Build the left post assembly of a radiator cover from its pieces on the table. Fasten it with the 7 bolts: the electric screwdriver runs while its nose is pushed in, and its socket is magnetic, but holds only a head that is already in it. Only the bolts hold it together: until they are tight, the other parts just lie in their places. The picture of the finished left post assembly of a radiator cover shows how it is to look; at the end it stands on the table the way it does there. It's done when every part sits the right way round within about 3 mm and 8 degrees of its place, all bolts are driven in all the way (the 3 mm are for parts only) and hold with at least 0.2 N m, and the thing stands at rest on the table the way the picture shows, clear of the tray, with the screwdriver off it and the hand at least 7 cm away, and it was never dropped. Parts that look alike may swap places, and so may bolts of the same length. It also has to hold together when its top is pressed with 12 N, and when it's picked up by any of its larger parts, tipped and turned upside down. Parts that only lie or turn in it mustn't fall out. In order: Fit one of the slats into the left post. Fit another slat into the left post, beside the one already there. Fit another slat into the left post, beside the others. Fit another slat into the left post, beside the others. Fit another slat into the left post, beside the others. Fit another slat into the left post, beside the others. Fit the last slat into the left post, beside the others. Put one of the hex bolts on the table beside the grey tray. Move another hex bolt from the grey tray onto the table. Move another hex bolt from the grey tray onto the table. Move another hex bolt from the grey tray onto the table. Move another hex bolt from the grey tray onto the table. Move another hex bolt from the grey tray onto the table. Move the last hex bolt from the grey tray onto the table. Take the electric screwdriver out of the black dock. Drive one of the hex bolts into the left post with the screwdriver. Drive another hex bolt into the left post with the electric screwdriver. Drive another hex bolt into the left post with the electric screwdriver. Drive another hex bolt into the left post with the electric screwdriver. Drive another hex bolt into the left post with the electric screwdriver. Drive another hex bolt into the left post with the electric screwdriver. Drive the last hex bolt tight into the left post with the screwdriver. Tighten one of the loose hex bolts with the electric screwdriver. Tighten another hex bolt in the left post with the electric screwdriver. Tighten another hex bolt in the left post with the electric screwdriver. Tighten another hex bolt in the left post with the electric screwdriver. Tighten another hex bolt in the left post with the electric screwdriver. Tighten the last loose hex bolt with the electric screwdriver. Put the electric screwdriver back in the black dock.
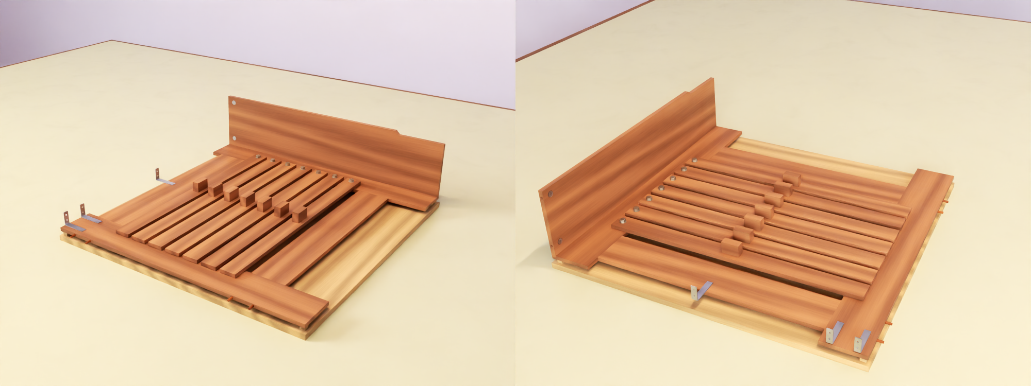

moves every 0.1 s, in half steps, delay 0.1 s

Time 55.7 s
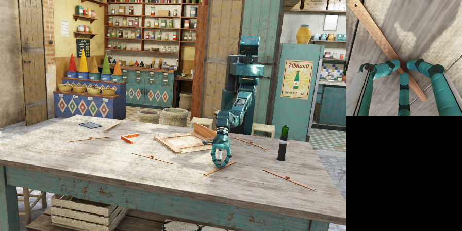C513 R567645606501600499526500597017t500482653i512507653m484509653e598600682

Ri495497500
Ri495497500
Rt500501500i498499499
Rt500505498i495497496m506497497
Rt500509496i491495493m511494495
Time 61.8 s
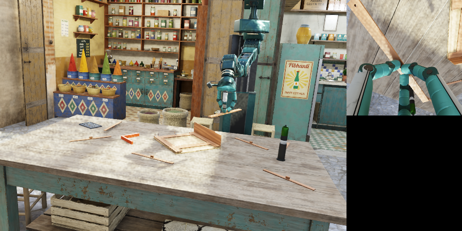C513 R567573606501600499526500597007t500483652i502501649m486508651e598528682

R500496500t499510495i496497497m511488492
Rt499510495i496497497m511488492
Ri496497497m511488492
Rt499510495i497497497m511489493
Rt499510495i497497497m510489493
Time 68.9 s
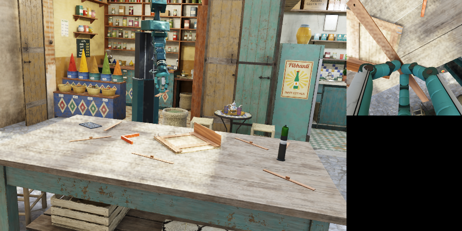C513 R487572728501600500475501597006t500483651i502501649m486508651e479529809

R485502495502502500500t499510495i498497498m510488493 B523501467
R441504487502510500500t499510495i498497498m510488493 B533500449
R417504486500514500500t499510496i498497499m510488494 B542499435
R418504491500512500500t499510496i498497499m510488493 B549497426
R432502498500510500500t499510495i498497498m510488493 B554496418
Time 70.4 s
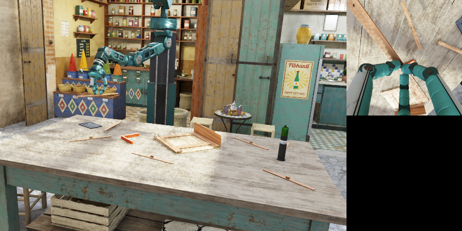C513 R391573684501600500541500591006t500483651i502501649m487508651e435527753

R567496469500488500500t499510495i498496498m509488493
R557496475500490500500t499510495i498496498m510488493 B500498501
R534496488t499510495i498496498m510488493 B501498498
R507500497t499510495i498496498m510488493 B503498496
R493502499t499510495i498496498m509488493 B504498494
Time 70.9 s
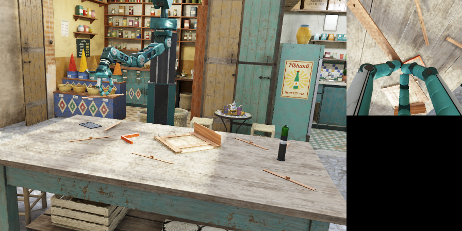C513 R402572677500600499534501594006t500483651i502501649m486508651e440528750

R491502500t499510495i498496498m509488493 B505498494
R495500502t499510496i498496498m510488493 B506498493
R497498503t499510496i498496498m509488493 B507498493
Rt499510496i498496498m509488493 B507498492
R498500501t499510495i498496498m509488493 B508498492
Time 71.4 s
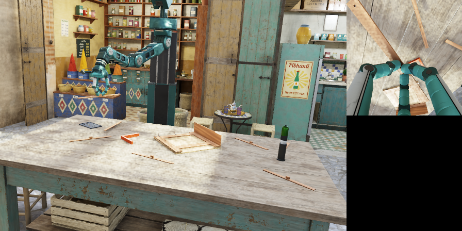C513 R396572677501600499537500593006t500483652i502501649m486508651e437528748

R496502502t499510495i498496498m509488493 B509498491
R495502503500502500500t499510495i498496498m509489494 B510498491
R496500502t499510495i498496498m509489494 B510498490
Rt499510495i498496498m509489494 B510498490
R498498501t499510495i498496498m509489493 B510498489
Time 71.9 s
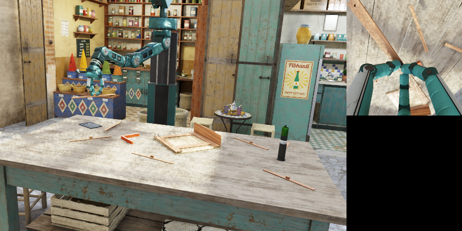C513 R387573676501600499542500591006t500483652i502501649m486508651e432528745

Rt499510495i498496498m509488493 B510498489
R498500501t499510495i498496498m509488493 B510498489
Rt499509495i498496497m509489493 B510498489
Rt499509496i498496498m509489494 B511498489
Rt499510496i498496498m509489494 B511498489
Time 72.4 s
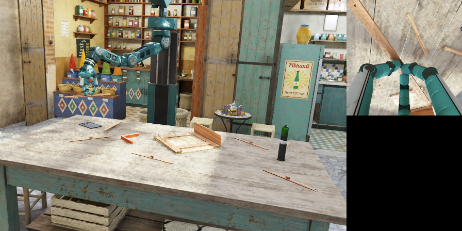C513 R378572675501600499547501588006t500483652i502501649m486508651e426528742

Rt499510495i498496498m509489493 B510498490
R502500499t499511495i498496498m509489494 B509498490
Rt499510495i498496498m509489494 B509498490
Rt499509495i498496498m509489494 B509498490
R502500499t499510495i498496498m509489494 B509498491
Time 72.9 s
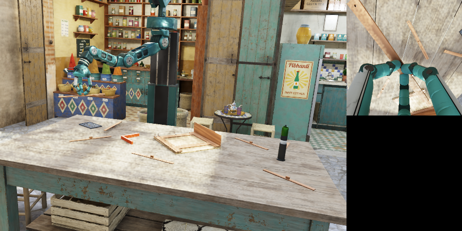C513 R371572675500600499551501586006t500483652i502501649m486508651e422528739

R503500498t499510495i498496498m509489493 B508498492
R503500498t499510495i498496498m509489493 B507498493
R504500499t499510496i498496498m509489494 B506498493
R503498501t499510496i498496498m509489494 B506498493
R502498499500498500500t499510496i498496498m509489494 B505498493
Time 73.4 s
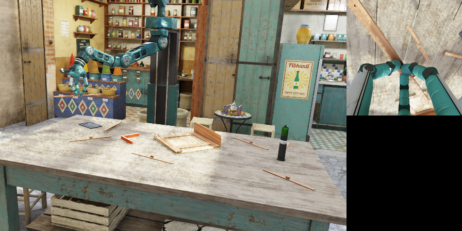C513 R366573674500600499554500584006t500483652i502501649m486508651e419528737

R500498497t499510495i498496498m509489494 B504498494
R503500498t499510495i498496498m509489494 B503498495
R506500498t499510495i498496498m509489494
R506500498t499510495i498496498m509489494 B501498498
R505498496t499510495i498496498m509489494
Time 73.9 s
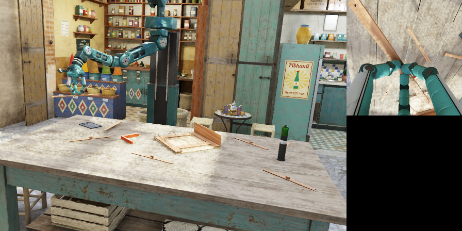C513 R365573673501600499554500584006t500484652i502501649m486508651e418528736

R503498498t499510495i498496498m509489494
R503500498500498500500t499509496i498496498m509489494
Rt499509496i498496498m509489494
Rt499509495i498496498m509489494
Rt499510495i498496498m509489494
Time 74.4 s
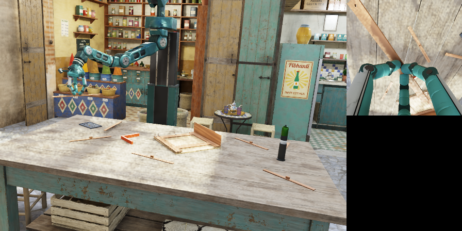C513 R365573673500600499554500584006t500484652i502501649m486508651e418528735

R502500499t499510495i498496498m509489494
Rt499510495i498496498m509489494
Rt499510496i498496498m509489494
Rt499510496i498496498m509489494
Rt499510496i498496498m509489494 B500500500
Rt499510495i498496498m509489494
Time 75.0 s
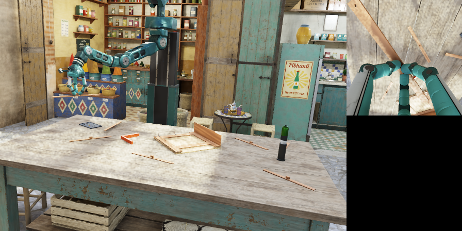C513 R365573673500600499554500584006t500484652i502501649m486508651e418528735

Rt499510495i498496498m509489494
Rt499510495i498496498m509489494
Rt499509495i498496498m509489494
Rt499509495i498496498m509489494
Rt499510495i498496498m509489494
Rt499510495i498496498m509489494
Rt499510495i498496498m509489494
Rt499510496i498496498m509489494
Rt499510496i498496498m509489494
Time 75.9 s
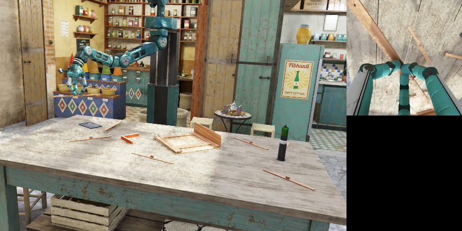C513 R365573673500600499554500584006t500484651i502501649m486508651e418528735

Rt499510496i498496498m509489494
Rt499510495i498496498m509489494
Rt499510495i498496498m509489494
Rt499510495i498496498m509489494
Rt499510495i498496498m509489494
Rt499510495i498496498m509489494
Rt499509495i498496498m509489494
Rt499509495i498496497m509489493 E506500
Rt499510495i498496498m509489494 E527500
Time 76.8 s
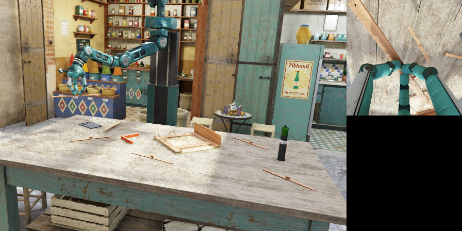C513 R365573673500600499554500584006t500484651i502501649m486508651e418528735

Rt499510495i498496498m509489494 E558500
Rt499510495i498496498m509489494 E588500
Rt499510495i498496498m509489494 E603500
Rt499510496i498496498m509489494 E597500
Rt499510496i498496498m509489494 E571500
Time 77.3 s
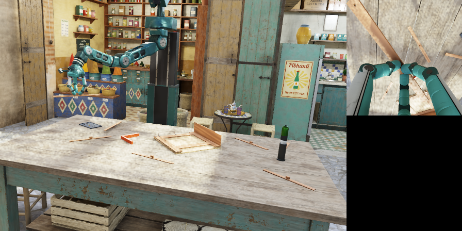C513 R365573673500600499554500584006t500484651i502501649m486508651e418528735

Rt499510496i498496498m509489494
Rt499510495i498496498m509489494
Rt499510495i498496498m509489494
Rt499510495i498496498m509489494
Rt499509495i498496498m509489494
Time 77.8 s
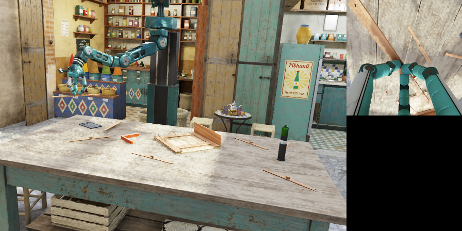C513 R365573673500600499554500584006t500484652i502501649m486508651e418528735

Rt499509495i498496498m509489494
Rt499510495i498496498m509489494
Rt499510495i498496498m509489494
Rt499510495i498495498m509489494
Rt499510496i498495498m509489494
Rt499510496i498496498m509489494
Rt499510496i498496498m509489494
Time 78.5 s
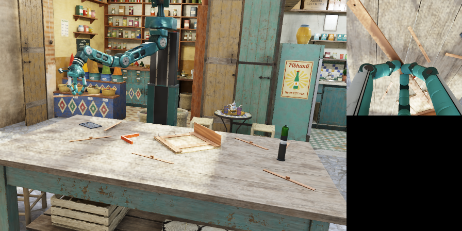C513 R365573673500600499554500584006t500484651i502501649m486508651e418528735

Rt499510495i498496498m509489494
Rt499510495i498496498m509489494
Rt499510495i499496498m509489494
Rt499510495i498496498m509489494
Rt499510495i498496498m509489494
Rt499509495i498495498m509489494
Rt499509495i498496498m509489493
Rt499510495i498496498m509489494
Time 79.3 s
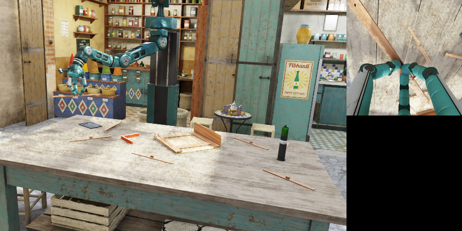C513 R365573673500600499554500584006t500483651i502501649m486508651e418528735

Rt499510495i499496498m509489494
Rt499510496i499496498m509489494
Rt499510496i499496498m509489494
Rt499510496i498495498m509489494
R502496500t499510495i498495498m509489494
R506484500500496500500t499510495i498495498m509489494
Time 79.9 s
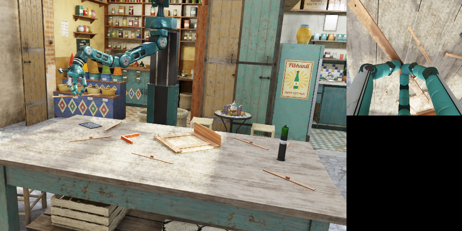C513 R365573673500600499554500584006t500484652i502501649m486508651e418528735

R516476499500492500500t499510495i499495498m509489494
R538486495502480498500t499510495i499496498m509489494
R562504492504468496500t499510495i499495498m509489494
R578518490502458498500t499509495i499495498m509489494
R588526492502452498500t499509495i499495498m509489494
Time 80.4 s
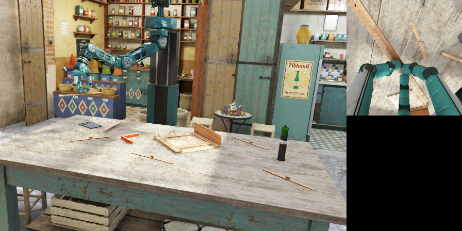C513 R375570672502600501537499593006t500484652i502501649m486508651e421531735

R586532498502450498500t499510495i499495498m509489493
R584534500500452498500t499510495i499495498m509489493
R584534500498452498500t499510495i499496498m509489493
R586532500498450500500t499509496i499496498m509489494
R590532504498450500500t499509496i499496498m509489494
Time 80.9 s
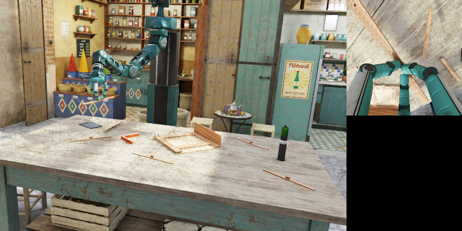C513 R400580671501600501487499599006t500484651i502501649m486508651e433547738

R593530507498450500500t499509496i499495498m509489494
R595526511500450500500t499510495i499495498m509489494
R599526513500452500500t499510495i499495498m509489494
R603530515500454500500t499510495i499495498m509489494
R603532517500454500500t499510496i499495499m509489494
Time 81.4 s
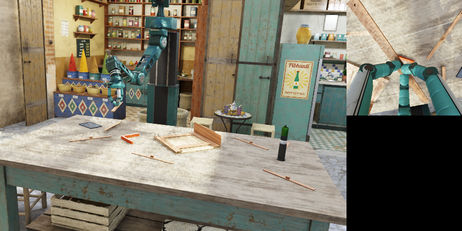C513 R427587674499600499445500583006t500484651i502501649m486508651e445558742

R601532517502454498500t499510496i499495499m509489494
R599530517504456498500t499510496i499495499m509489494
R600528519504458500500t499510495i499495498m509489494
R602530521502458498500t499510495i499495498m509489494
R602530521502458498500t499510495i499495498m509489494
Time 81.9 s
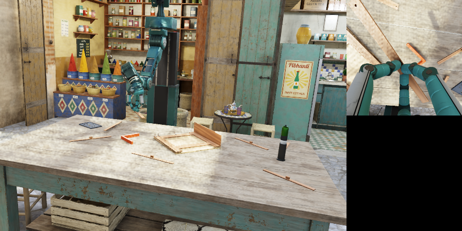C513 R452595678499600501418499557006t500484652i502501649m486508651e455564744

R602530521502456496500t499510495i499496498m509489494
R600526521500454496500t499510495i499496498m509489494
R598526525500454496500t499510495i499496498m509489494
R600524525500452494500t499509495i499495498m509489494
R600526527500452494500t499509495i499495498m509489494
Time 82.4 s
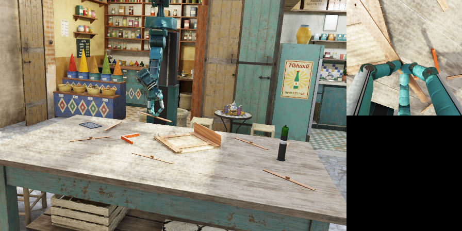C513 R479602684501600501402501519006t500484651i502501649m486508651e466568748

R594526527500450496500t499510495i499496498m509489494
R586528530500450496500t499510495i499496498m509489494
R580536528500452498500t499510496i499496499m509489494
R576544525500452500500t499510496i499496499m509489494
R568550525500450500500t499510496i499495499m509489494
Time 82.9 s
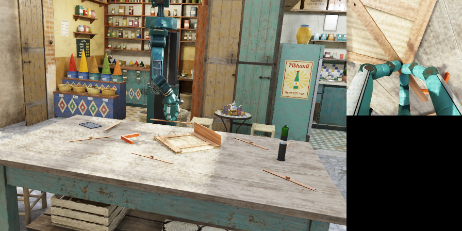C513 R505612692502600501405503468006t500484651i502501649m486508651e478569750

R562554526502450500500t499510495i498495498m509489494
R554556528502450502500t499510495i499495498m509489494
R548556531502452502500t499510495i499496498m509489494
R542556533502456502500t499510495i499496498m509489494
R536554533502460502500t499510495i499496498m509489494
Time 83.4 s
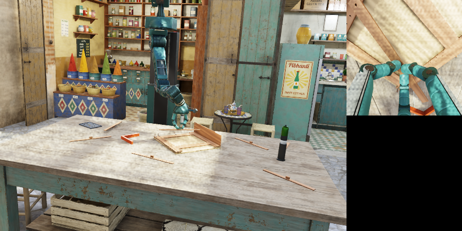C513 R519628701499600504429502430006t500484651i502501649m486508651e487568749

R526548528502466502500t499509495i499496498m509489494
R518544523502474502500t499509495i499496498m509489493
R511536513502484500500t499509495i499496498m509489493
R504528506t499510496i499496499m509489494
R502514500t499510495i499496498m509489494
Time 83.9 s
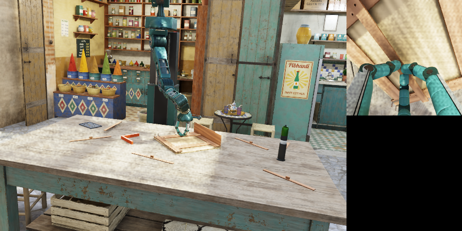C513 R524639706497600505445503417006t500484651i502501649m486508651e491565747

R500504500500500500500t499510495i499496498m509489494
Rt499510495i499496498m509489494
Rt499509496i499496499m509489495
Rt499509496i499496499m509489495
Rt499510496i499496499m510489494
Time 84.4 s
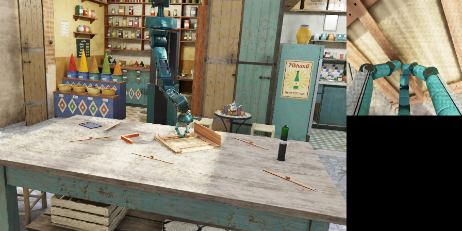C513 R524639706497600505445503417006t500484651i502501649m486508652e492565747

Rt499510495i498496498m510489493
Rt499510495i498496498m509489493
Rt499510495i499496498m509489493
Rt499509495i499496498m509489493
Rt499509496i499496499m509489494
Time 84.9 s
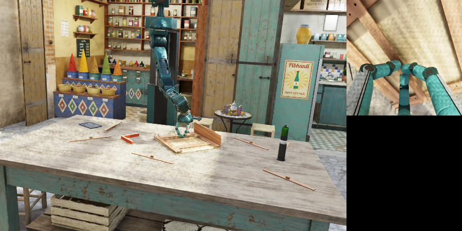C513 R524639706497600505445503417006t500484651i502501649m486508651e492565747

Rt499509496i499496499m509489494
Rt499510495i499496498m509489493
Rt499511494i499496498m509489493
Rt499511495i499496499m509489494
Rt499509496i499496499m509489494
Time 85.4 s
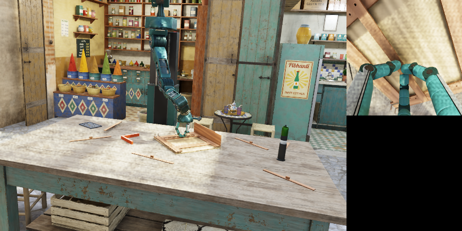C513 R524639706497600505445503417006t500484651i502501649m486508651e492565747

Rt499509496i499496498m509489494
R502504500502498498500t499510495i499496498m510489493
R504508498t499511495i499496498m510489493
R504508498502500498500t499510495i499496498m510489493
R502506500502500498500t499509496i499496499m510489494
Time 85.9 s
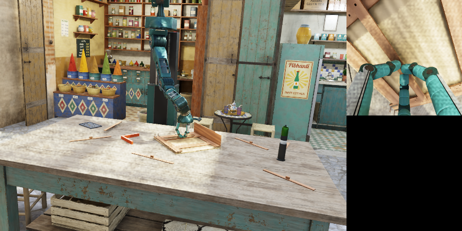C513 R524640706498600506446504416006t500484651i502501649m486508651e492564746

Rt499509496i499496499m509489494
R500502500t499510495i499496498m509489494
Rt499511495i499496498m509489494
Rt499510495i499496498m508489494
Rt499510495i499496498m508489494
Rt499510495i499496498m509489494
R500500502t499510495i499496498m509489494
Rt499510495i499496499m509489494
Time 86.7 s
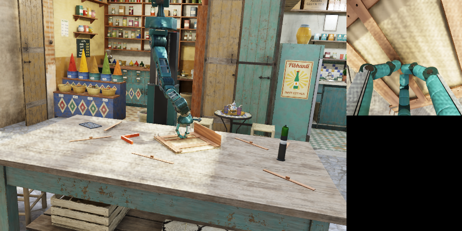C513 R525641705499600507446505416006t500484651i502501649m486508651e492564745

R498500500t499510495i499496499m509489494
Rt499510495i499496499m509489494
R498500498t499510495i499496498m509489494
R500500498t499509495i499496498m509489494
R502500498t499509495i499496498m509489494
